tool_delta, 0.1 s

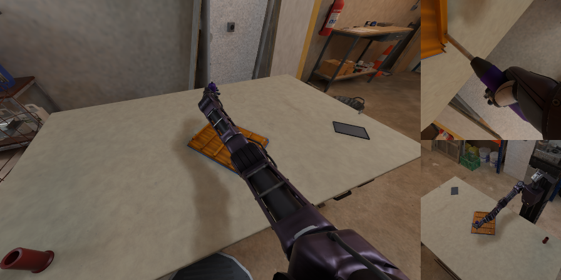R 37 352 658, 66 17 73, -75 20 63, 0, tips 12 44 99, 17 47 102, 5 28 98, -10 41 102, -23 39 90. Base. Head -5 45. Camera 514, 0 71 70, 100 0 0

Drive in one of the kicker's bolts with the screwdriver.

R502501500500500500500t507518490i499482490m500501502r500500500l502498499 B500500500
